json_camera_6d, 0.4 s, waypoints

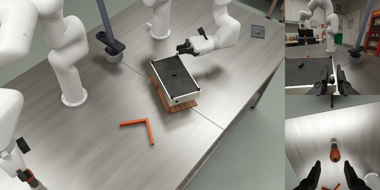R -383 231 859, 0 62 79, -63 -61 48, 55. L 196 -225 1340, -96 22 -18, -28 -75 59, 20. Camera 1065, 0 -62 -79
{"right": {"position": [-0.383, 0.231, 0.859], "rotation": [-0.780, 0.493, -0.387, -0.626, -0.612, 0.484], "gripper": 0.055}, "left": {"position": [0.196, -0.225, 1.340], "rotation": [0.005, -0.620, -0.785, -0.282, -0.754, 0.593], "gripper": 0.020}}

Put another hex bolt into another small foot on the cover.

{"right": {"position": [-0.383, 0.231, 0.859], "rotation": [-0.780, 0.493, -0.386, -0.626, -0.611, 0.484], "gripper": 0.055}, "left": {"position": [0.263, -0.261, 1.350], "rotation": [-0.080, -0.591, -0.803, -0.354, -0.736, 0.577], "gripper": 0.028}}
